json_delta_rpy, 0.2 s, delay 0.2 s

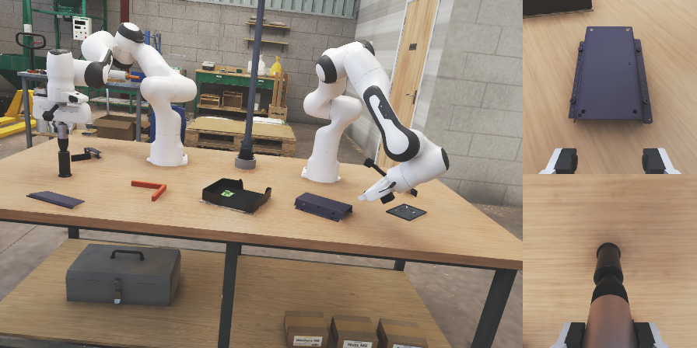R 371 -678 179, 1 -1 -100, -1 -100 1, 37. L 529 435 101, -39 -66 -64, -86 51 0, 50. Camera 1781 46 527, -95 2 -30, -1 99 10

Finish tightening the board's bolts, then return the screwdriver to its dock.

{"right": {"position": {"x": 0.8, "y": 0.8, "z": -1.2}, "grip": 0.34}}
